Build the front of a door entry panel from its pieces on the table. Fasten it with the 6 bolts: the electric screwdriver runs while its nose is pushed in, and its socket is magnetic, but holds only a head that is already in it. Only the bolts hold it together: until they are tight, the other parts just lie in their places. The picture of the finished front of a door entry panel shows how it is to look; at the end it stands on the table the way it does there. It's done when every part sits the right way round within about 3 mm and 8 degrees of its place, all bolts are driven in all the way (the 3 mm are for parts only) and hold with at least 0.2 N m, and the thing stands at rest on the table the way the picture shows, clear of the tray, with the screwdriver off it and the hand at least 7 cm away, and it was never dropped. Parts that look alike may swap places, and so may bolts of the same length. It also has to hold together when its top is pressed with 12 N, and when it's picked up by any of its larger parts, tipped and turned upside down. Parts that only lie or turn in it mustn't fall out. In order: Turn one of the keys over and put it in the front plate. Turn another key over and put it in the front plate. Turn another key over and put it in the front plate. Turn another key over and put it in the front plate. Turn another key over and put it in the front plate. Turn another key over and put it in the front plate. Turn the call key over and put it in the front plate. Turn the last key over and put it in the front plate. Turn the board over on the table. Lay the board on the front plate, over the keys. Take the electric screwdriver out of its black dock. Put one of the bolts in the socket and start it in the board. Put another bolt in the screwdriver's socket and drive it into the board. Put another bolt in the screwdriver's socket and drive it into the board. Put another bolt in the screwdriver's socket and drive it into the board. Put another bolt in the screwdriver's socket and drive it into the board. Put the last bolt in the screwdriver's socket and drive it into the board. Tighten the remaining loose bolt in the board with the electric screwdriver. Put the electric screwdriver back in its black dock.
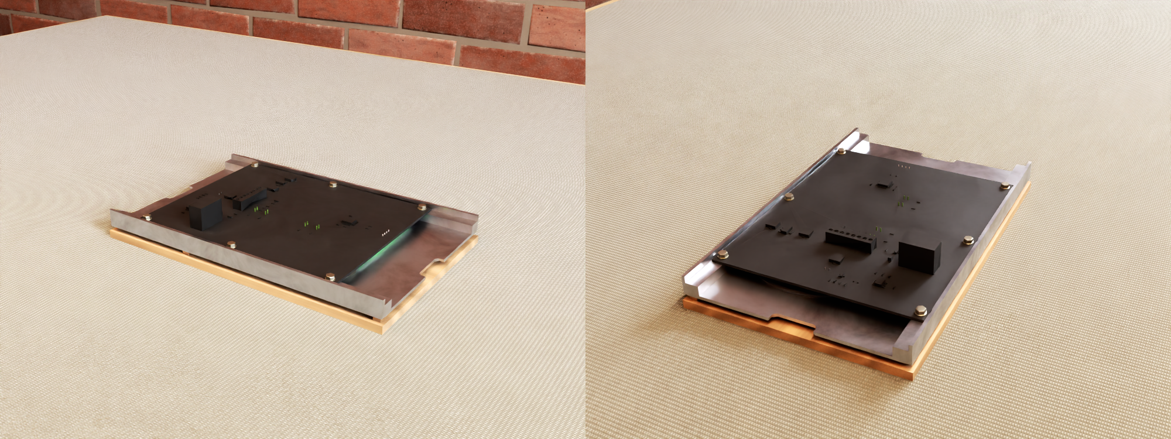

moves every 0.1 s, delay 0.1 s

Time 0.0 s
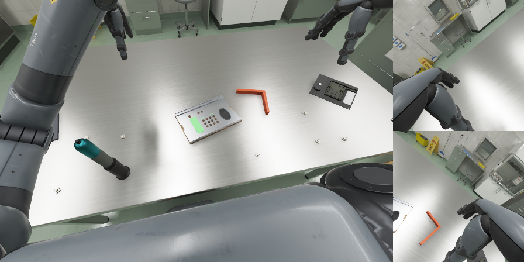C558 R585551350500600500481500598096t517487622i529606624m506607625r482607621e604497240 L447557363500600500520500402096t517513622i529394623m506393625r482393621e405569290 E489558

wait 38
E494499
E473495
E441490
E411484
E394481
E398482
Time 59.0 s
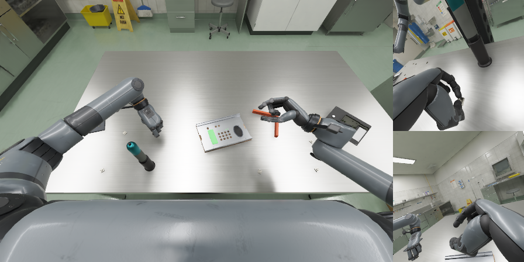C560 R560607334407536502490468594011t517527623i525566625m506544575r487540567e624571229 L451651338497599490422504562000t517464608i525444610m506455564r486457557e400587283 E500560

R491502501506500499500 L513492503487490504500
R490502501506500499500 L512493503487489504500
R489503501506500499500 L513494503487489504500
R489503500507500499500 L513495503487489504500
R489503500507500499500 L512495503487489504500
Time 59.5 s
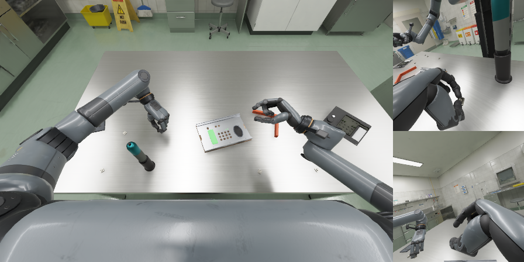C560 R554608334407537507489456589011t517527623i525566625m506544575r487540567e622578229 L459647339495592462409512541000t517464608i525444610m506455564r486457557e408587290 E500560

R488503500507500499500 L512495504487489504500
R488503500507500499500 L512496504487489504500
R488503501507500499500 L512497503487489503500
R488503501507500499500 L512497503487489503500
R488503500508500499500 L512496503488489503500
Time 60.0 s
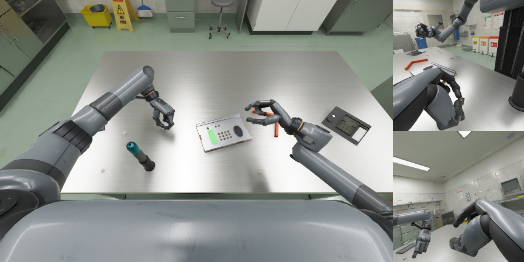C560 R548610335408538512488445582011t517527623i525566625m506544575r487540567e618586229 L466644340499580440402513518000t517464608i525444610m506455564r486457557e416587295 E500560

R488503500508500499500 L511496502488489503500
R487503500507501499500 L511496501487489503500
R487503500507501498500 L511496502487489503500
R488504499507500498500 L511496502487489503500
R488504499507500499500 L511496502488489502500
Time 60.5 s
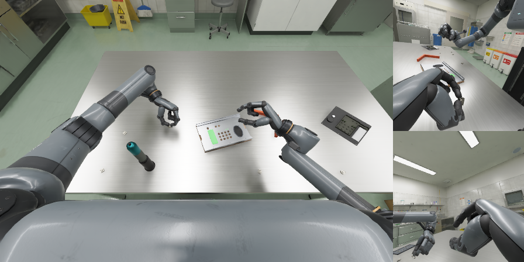C560 R542612335409538517487435575011t517527623i525566625m506544575r487540567e613593228 L471642341508565424400509497000t517464608i525444610m506455564r486457557e421588298 E500560

R488504500507501499500 L511497502488489502500
R488503500507501499500 L510497502487489502500
R488503500507500499500 L510497501487490502500
R488504500507500499500 L510496501487489502500
R489504500507501499500 L510496501488489502500
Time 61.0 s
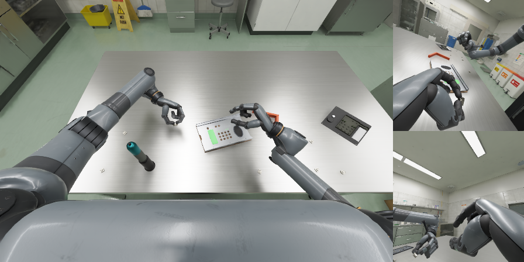C560 R535614335410537523486426566011t517527623i525566625m506544575r487540567e607599228 L478639341523546414403502475000t517464608i525444610m506455564r486457557e423589298 E500560

R490504500506501499500 L510496501488490502500e497502497
R490503500505501499500 L510497500487490502500
R491503500505501499500 L510497500487489502500
R491503500505501499500 L510497500488489502500
R491502500505501499500 L510497500488489501500
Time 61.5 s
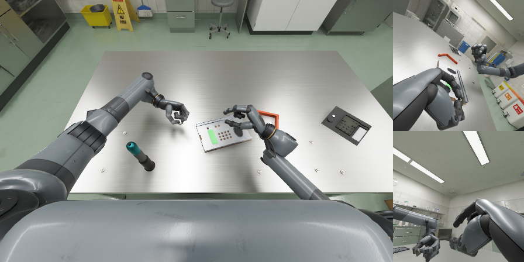C560 R530616335411536529486419558011t517527623i525566625m506544575r487540567e602604228 L484636341538526411410490458000t517464608i525444610m506455564r486457557e421592295 E500560

R492502499505501499500 L510497500487489501500
R493503499504501499500 L510496500487490502500
R493503499504501499500 L510495500487490501500
R493502500504501499500 L510495499487490501500
R494501500503501499500 L510496499487490501500
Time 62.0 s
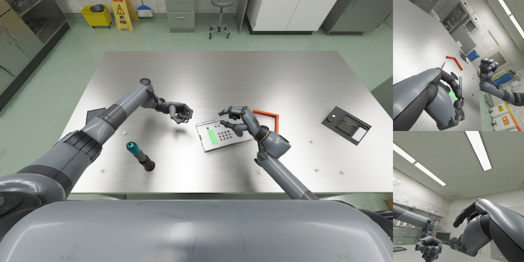C560 R526617335412535533486415551011t517527623i525566625m506544575r487540567e598607228 L490633341555506416419476446000t517464608i525444610m506455564r486457557e417595289 E500560

R495501500503501499500 L510496499488490501500e490503490
R496501499503501499500 L510495499488490501500
R496501499502502500500 L510496499487490501500
R496501500502502500500 L510496498487490501500
R496501501502502499500 L510496498487491501500
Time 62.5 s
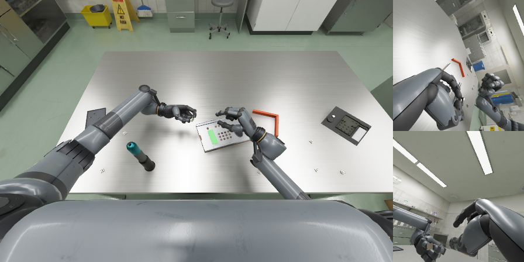C560 R523618335414534538486413547011t517527623i525566625m506544575r487540567e594609227 L496631341569488429431461440000t517464608i525444610m506455564r486457557e412598283 E500560

R496501502 L510495498486491501500
R496501502 L511494498486490501500
R496501502 L510495498487490501500
R497501502 L510494498487491500500
R497501502 L510495497487492500500
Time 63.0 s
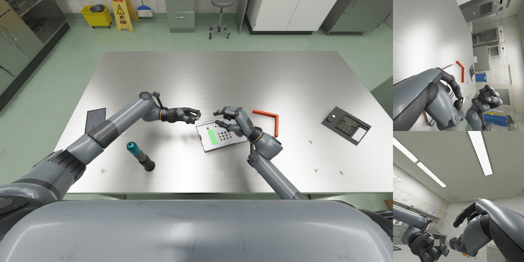C560 R521618336414534539486413547011t517527623i525566625m506544575r487540567e593610228 L502627341580473446442444441000t517464608i525444610m506455564r486457557e408599277 E500560

R497500501 L509496497488492501500
R497500501 L508496497490493501500
R498500501 L508495497493495500500t502494497
R499501501 L508495497495497500500
L510495497e498497504
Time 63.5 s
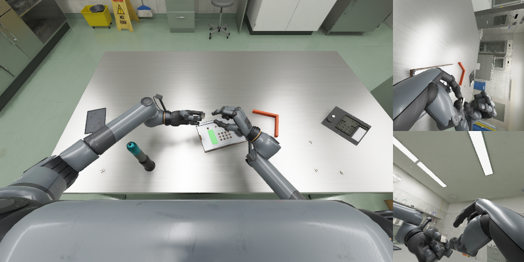C560 R520619337414534539486413547011t517527623i525566625m506544575r487540567e592610228 L507624340585466460448434445000t517464608i525444610m506455564r486457557e404599274 E500560

L510495498
L506497499t501494497
hold
hold
R499500500
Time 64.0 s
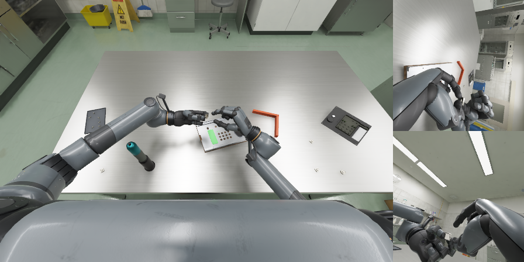C560 R520619337414534539486413547011t517527623i525566625m506544575r487540567e592610228 L510623339585466461448434445000t517464608i525444610m506455564r486457557e404598275 E500560

hold
hold
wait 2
R497501501
R491503504
R487504506
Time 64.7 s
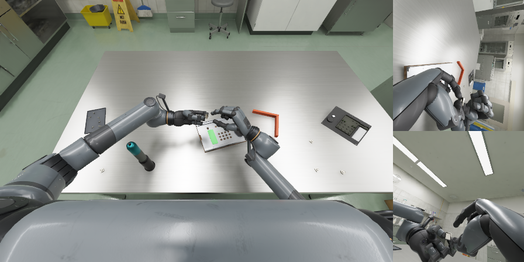C560 R518619338414534539486413547011t517527623i525566625m506544575r487540567e591611230 L510623339585466461448434445000t517464608i525444610m506455564r486457557e404598275 E500560

R486504506499501500500
R489504505
R493503503
R495502502
R496502502
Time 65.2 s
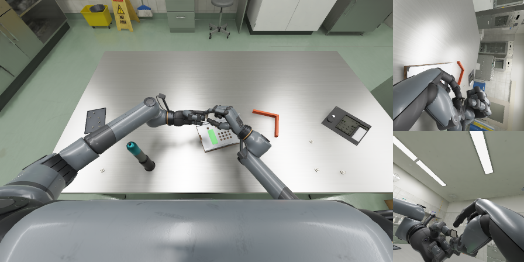C560 R513621340415534539487413547011t517527623i525566625m506544575r487540567e588613232 L510623339585466461448434445000t517464608i525444610m506455564r486457557e404598275 E500560

R497501501
hold
hold
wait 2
Rt500503500i500496500
Rt500505500i499494500
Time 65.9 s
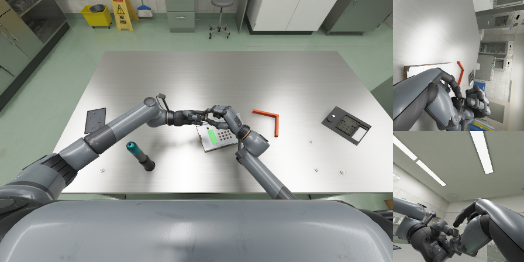C560 R512621341415534539487413547010t517527623i525565625m506544575r487540567e587613232 L510623339585466461448434445000t517464608i525444610m506455564r486457557e404598275 E500560

Ri499494499
Rt500504500i499494499
R500500500t501502499i500497499m500500499r500500499
Rt501504499i500496499m500500497r500500497
hold
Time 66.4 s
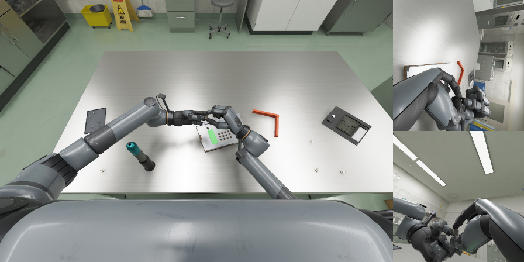C560 R512621341415534539487413547004t517531623i525559625m506544574r487541565e587613232 L510623339585466461448434445000t517464608i525444610m506455564r486457557e404598275 E500560

Rt500505499i499495499m500500497r500500497
Rm500500497r500500497
Rm500500497r500500497 Lt502494497
Rt501505499m500500497r500501498
Rm500500497r500501498
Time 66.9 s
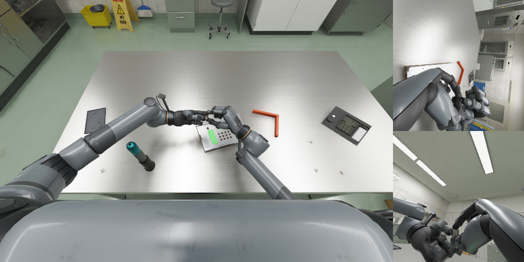C560 R512621341415534539487413547004t516531623i525558625m506544569r487541561e587613232 L510623339585466461448434445000t517464608i525444610m506455564r486457557e404598275 E500560

Rt501503499i500498499m500500499r500500499
Rt499500500i500499500m500500502r500499501
Rt500499500i500501500
Rt500498500i500502500
Rt500497500i500502500
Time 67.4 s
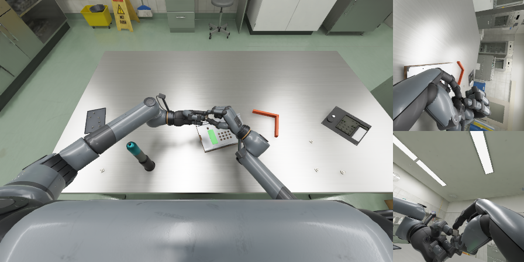C560 R512621341415534539487413547006t516530623i525560625m506544570r487540561e587613232 L510623339585466461448434445000t517464608i525444610m506455564r486457557e404598275 E500560

Rt500497500i500503500
Ri500505500m500500502r500500502
Rm500500503r500500504
Rm500500504r500500504
Rt501500500r500500503
